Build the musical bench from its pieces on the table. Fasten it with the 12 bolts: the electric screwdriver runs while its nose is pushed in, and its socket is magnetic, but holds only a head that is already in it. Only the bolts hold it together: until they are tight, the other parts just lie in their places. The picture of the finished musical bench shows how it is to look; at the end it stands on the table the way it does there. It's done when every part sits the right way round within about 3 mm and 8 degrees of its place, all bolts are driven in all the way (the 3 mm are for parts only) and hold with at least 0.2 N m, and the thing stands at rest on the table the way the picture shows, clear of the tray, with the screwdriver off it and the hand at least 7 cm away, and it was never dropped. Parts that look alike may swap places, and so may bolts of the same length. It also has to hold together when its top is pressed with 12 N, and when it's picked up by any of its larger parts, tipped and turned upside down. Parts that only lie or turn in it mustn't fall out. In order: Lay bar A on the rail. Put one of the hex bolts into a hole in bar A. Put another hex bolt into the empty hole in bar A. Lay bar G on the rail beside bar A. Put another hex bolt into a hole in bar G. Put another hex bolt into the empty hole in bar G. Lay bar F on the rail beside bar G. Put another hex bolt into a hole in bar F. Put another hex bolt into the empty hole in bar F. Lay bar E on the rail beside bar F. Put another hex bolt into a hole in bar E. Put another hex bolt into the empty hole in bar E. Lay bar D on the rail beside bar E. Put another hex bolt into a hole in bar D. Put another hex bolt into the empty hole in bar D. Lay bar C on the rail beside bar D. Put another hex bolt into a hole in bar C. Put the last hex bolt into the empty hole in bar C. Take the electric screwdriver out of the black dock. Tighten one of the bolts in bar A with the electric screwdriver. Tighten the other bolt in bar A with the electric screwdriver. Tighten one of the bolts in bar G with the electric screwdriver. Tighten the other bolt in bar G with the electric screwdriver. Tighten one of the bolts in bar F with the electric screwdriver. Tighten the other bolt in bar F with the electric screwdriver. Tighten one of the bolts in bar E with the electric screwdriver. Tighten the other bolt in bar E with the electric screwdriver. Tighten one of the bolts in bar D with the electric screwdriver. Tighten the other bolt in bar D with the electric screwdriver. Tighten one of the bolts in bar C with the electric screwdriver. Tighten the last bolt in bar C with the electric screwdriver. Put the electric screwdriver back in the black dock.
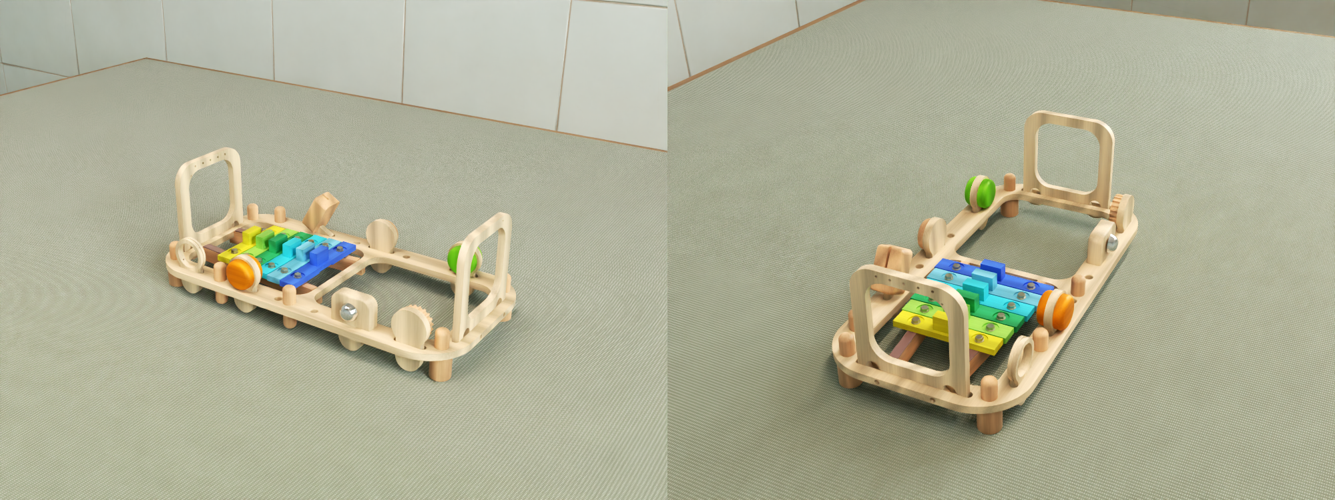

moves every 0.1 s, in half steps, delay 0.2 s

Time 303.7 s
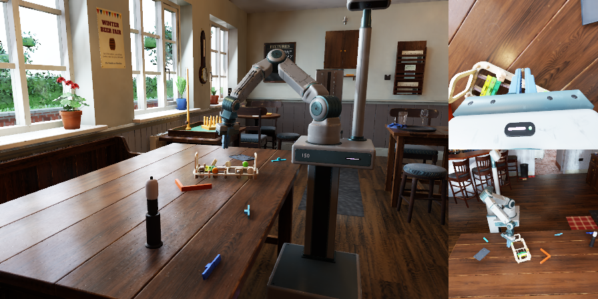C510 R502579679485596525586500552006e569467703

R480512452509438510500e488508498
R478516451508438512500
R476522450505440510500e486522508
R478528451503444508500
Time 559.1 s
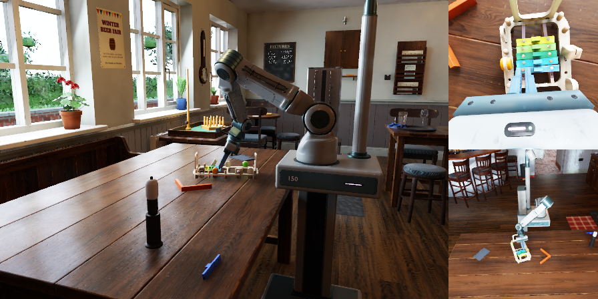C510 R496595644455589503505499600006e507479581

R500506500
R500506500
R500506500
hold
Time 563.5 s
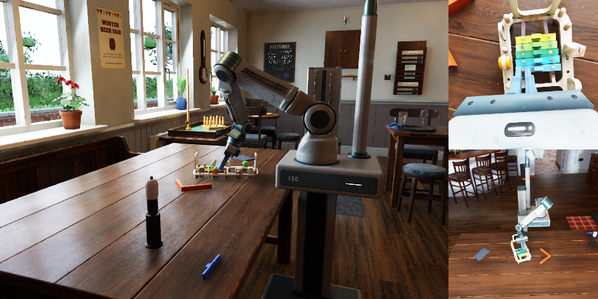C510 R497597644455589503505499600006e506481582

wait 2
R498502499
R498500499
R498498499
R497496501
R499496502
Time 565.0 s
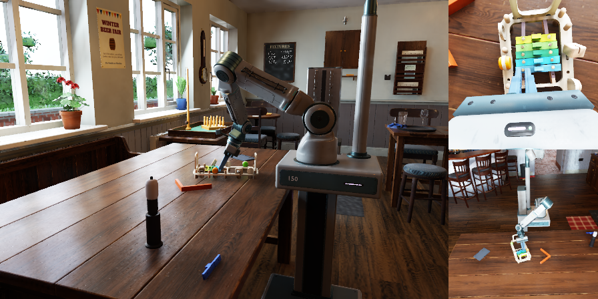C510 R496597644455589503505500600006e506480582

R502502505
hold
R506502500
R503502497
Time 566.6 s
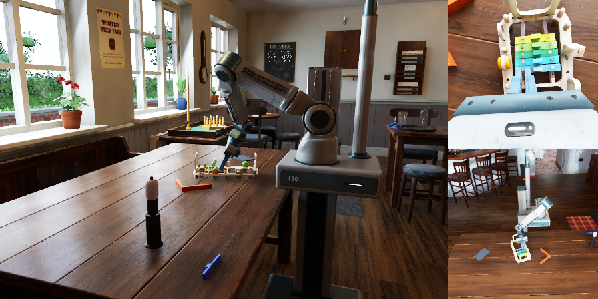C510 R496597644454589503505499600006e506481583

hold
hold
hold
hold
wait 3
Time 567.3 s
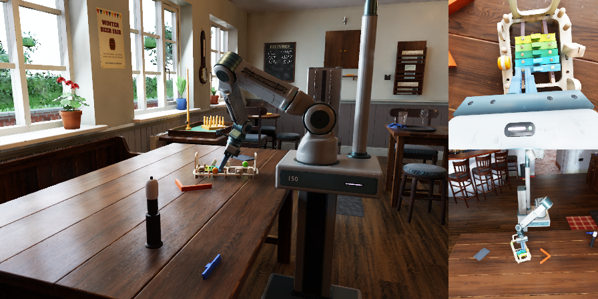C510 R496597644454589503505499600006e506481582

hold
hold
hold
hold
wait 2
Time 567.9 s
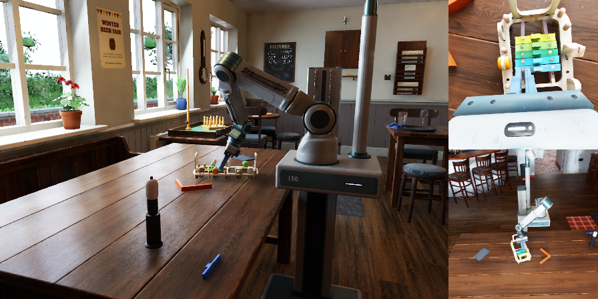C510 R496597644454589503505499600006e506481582

hold
hold
R498504499
R499500502
R499498502
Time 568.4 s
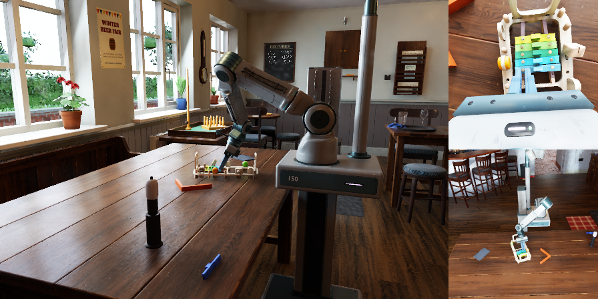C510 R496597644454589503505499600006e506481582

R500496500
R501496496
R499500497
R498504499
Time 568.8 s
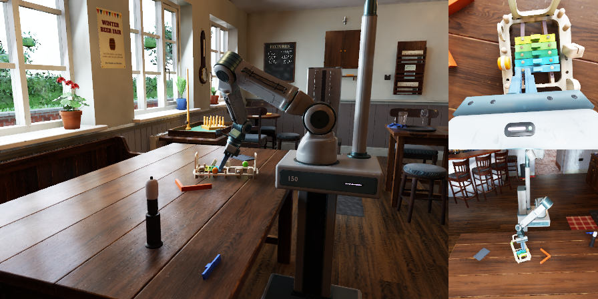C510 R496596644455589503505499600006e506480582

R500504500
R502502501
R500502504
R499502504
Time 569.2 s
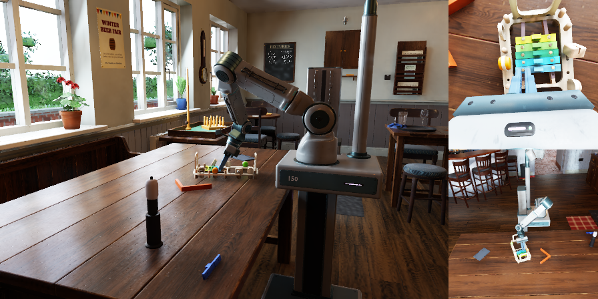C510 R496597644455589503505500600006e506481582

R496502500
R497502497
R500502494
R505502493
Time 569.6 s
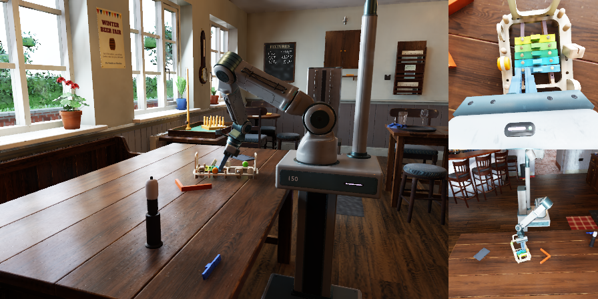C510 R496597644455589503505499600006e506481582

R507502498
R505500504
R501500503
R497500501
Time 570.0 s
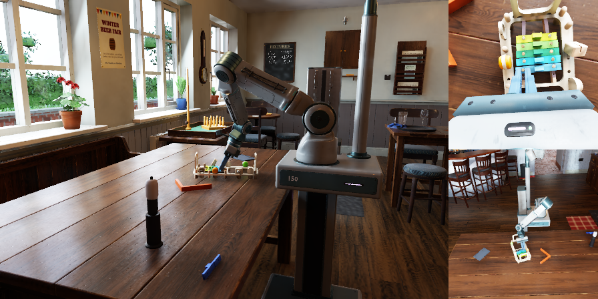C510 R497597644455589503505500600006e506481582

R496502499
hold
hold
hold
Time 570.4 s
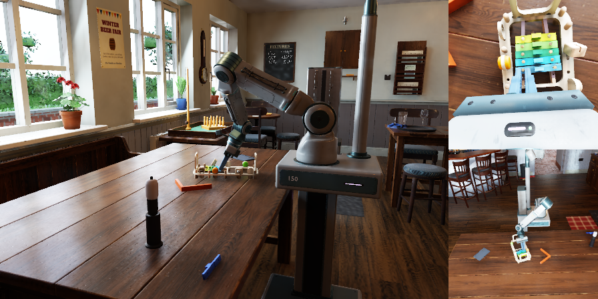C510 R496598644455589503505500600006e506481583

hold
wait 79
R501500498
hold
hold
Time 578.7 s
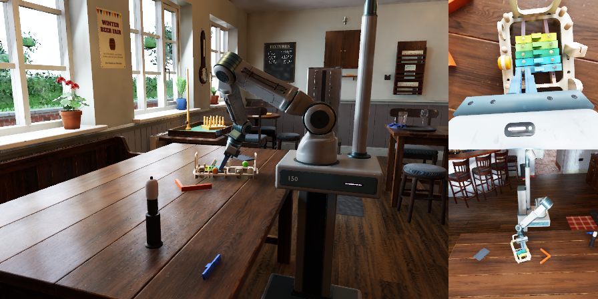C510 R496598644455589503505500600006e506481582

R500502500500500500505
hold
hold
hold
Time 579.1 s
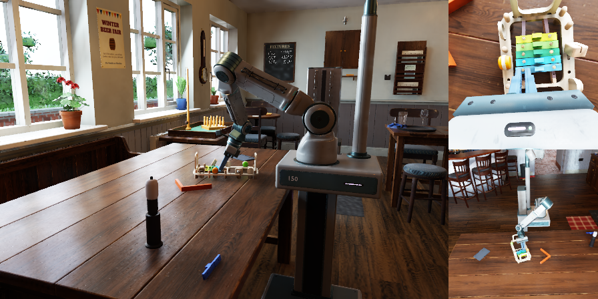C510 R496598644455589503505500600011e506481582

R500496500
R503482499
R503466493
R495448468501500498500
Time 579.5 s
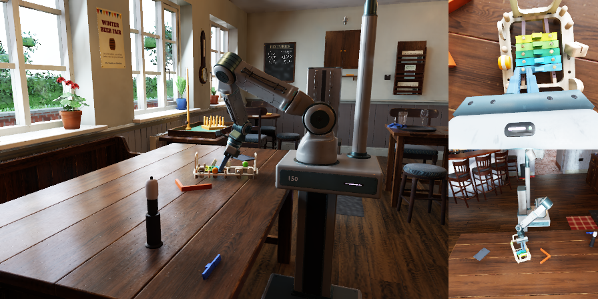C510 R496597644455589503505500600011e506480582

R485440439499502497506e521442424
R477450416500504496500
R470470407500504496517
R465480401500504494500
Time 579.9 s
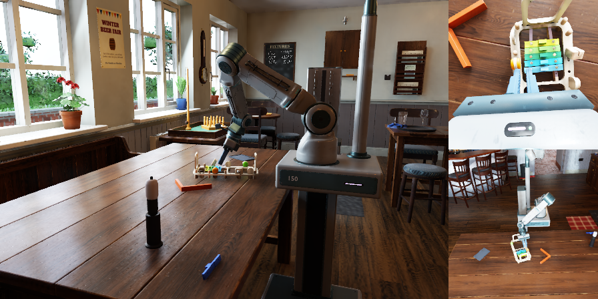C510 R495586635456590503506500600017e511469568

R466484399498504493513
R471484397498504493500
R475486398498504495516
R478490395500504494500e538474423
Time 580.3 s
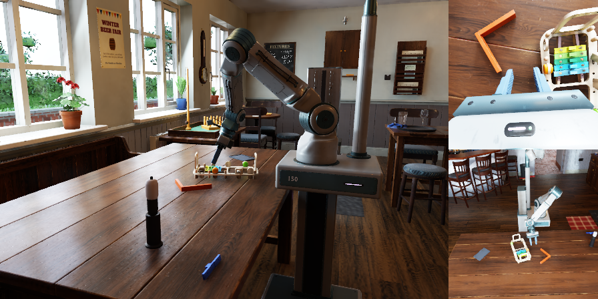C510 R488582614460592504509499600041e517461550

R478494395500506494515
R476498394498506493500
R478498397498506493515
R480498396498506493500e541494439
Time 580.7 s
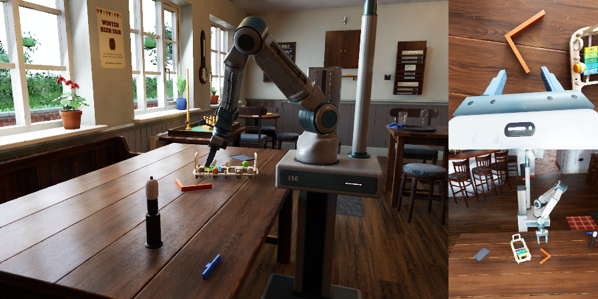C510 R484580594464593506513499599072e524456538

R486500392498504493512
R493498390499506491500
R498494388497506490508
R497492385497506492500
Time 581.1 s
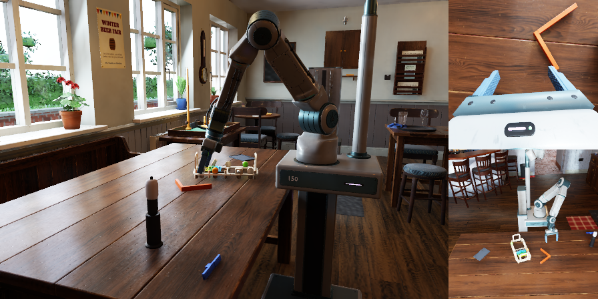C510 R480580569470595506517499599099e535454521

R496494389498506493503e547524417
R495498391498508493500
R496502389497508492500
R498504390497508492500
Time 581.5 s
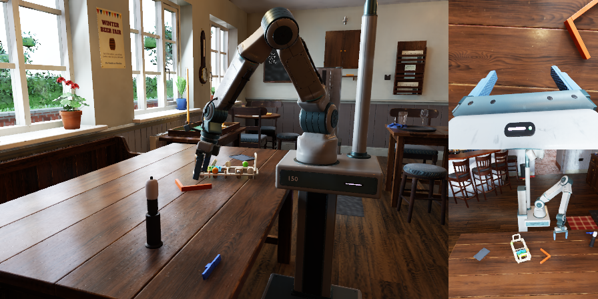C510 R479578548475597506521499598110e543456509

R499504390497506490500
R501502393497506490500
R500500399498506493500
R507500400498506493500
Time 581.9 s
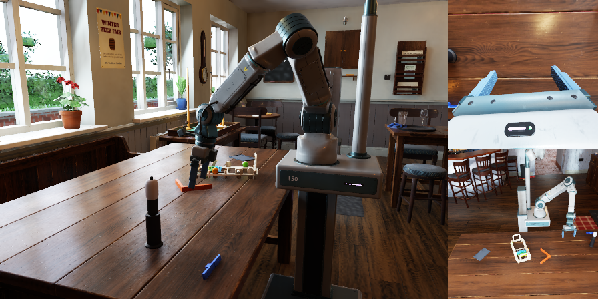C510 R479579524481598506526499597110e552464494

R511504395497506492500
R511506388497506492500
R512506385496506494500
R514506387496504494500
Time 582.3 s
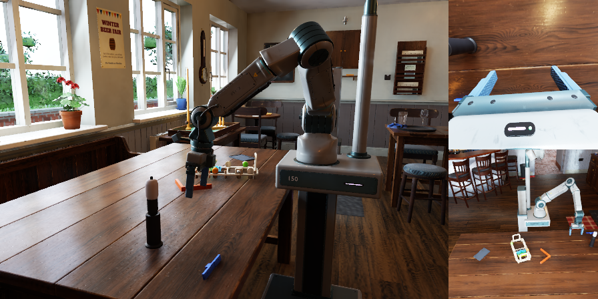C510 R480579499488599505531499595110e560473483

R514504392496504494500
R514504396498506493500
R518508398498506493500
R523512395498504495500
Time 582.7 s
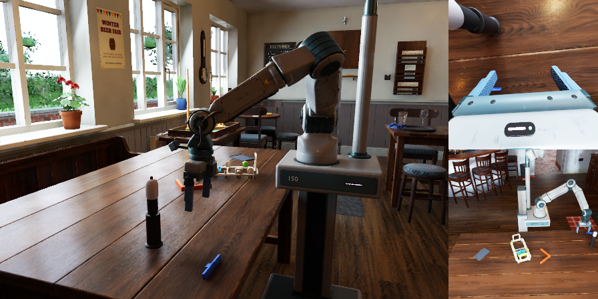C510 R483581475493600503535499594110e565480477

R526516394495504496500
R528524399495504496500
R528530412497502497500
R525534435499502497500
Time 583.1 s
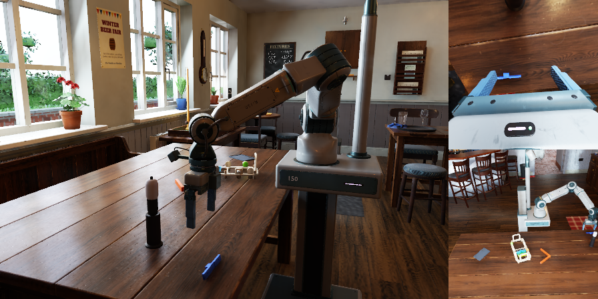C510 R488583453497600502538499592110e567488473

R524534456499502497500
R515530478
R505522491498500499500
hold
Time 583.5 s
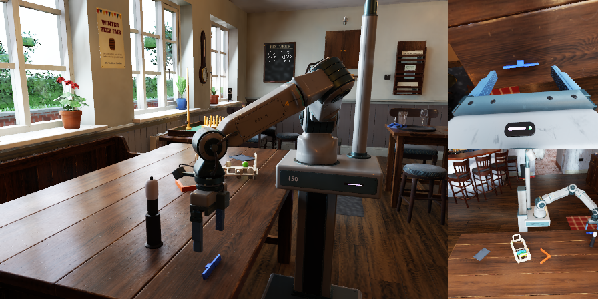C510 R493590441499600502539499592110e568494470

R500502500
hold
hold
hold
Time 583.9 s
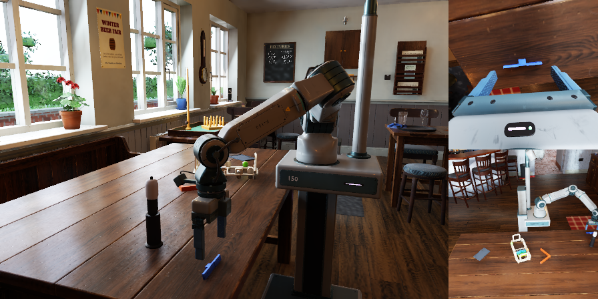C510 R494593440499600501539499592110e568495470

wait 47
R500506500
R501512498
R501524498500498500500
R501536498
R500540500500496500500
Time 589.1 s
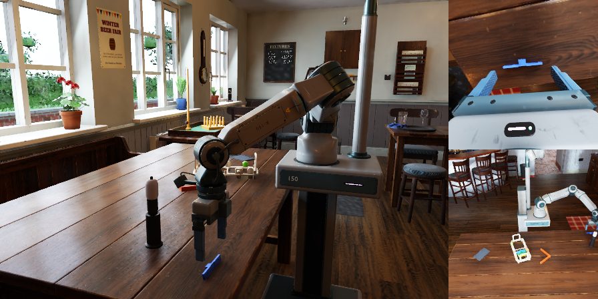C510 R494594439499600501539500592110e567497469

R500534500
R503522499
R503514499
R501510498
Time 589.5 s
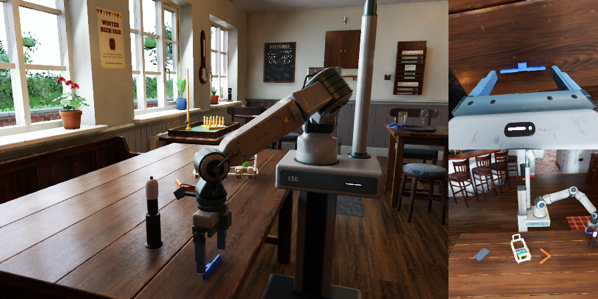C510 R494601439499600501537499593110e566500468

R500510500
R500510500
R500510500
R500510500
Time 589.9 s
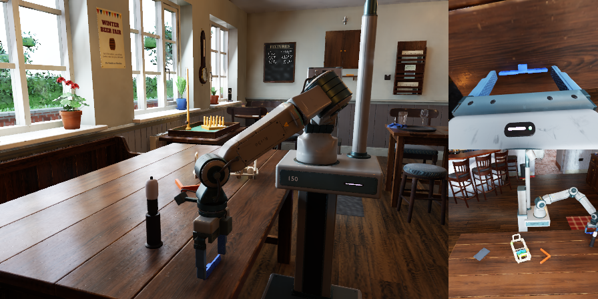C510 R495604439499600501537500593110e566502468

R500508500
hold
hold
R500500500500500500496
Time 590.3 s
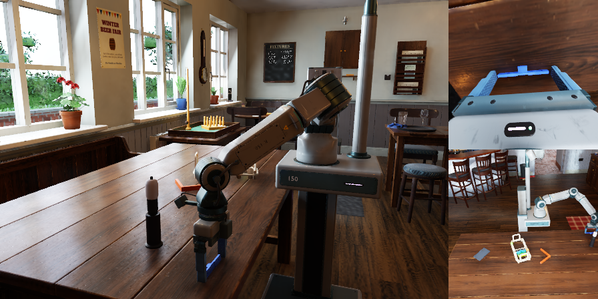C510 R495606439499600501537499593110e566503468

hold
R502500501500500500496
hold
R500500500500500500496
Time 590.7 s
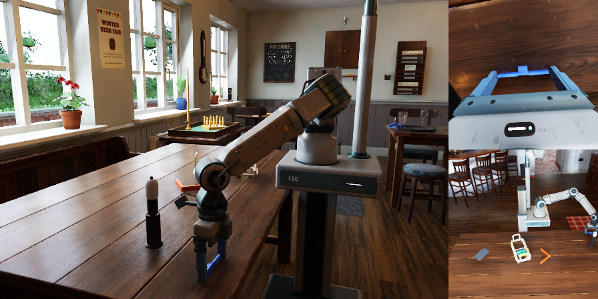C510 R495606439499600501537499593106e566503468

hold
R499500502500500500496
hold
hold
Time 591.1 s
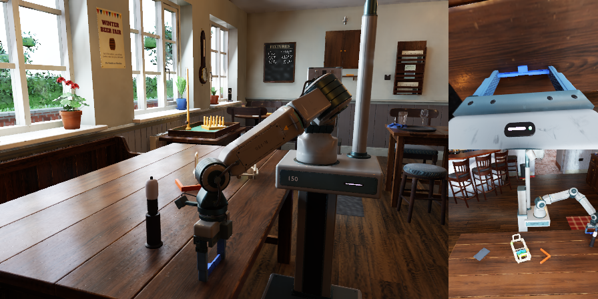C510 R495606439499600501537499593098e566503468

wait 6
R500494500
R498486499
R499478497500512500500
R501474498500532500500
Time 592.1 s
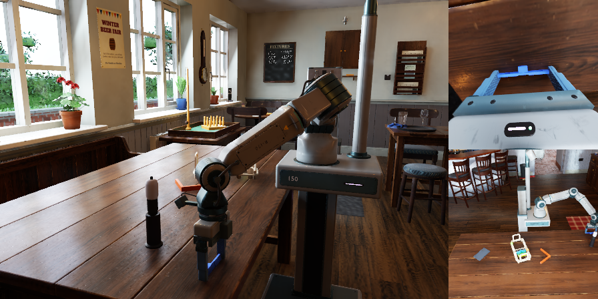C510 R495606439499600501537500593098e566503468

R502476501500550500500
R502480501500558500500
R502492501500562500500
R504504501500562500500
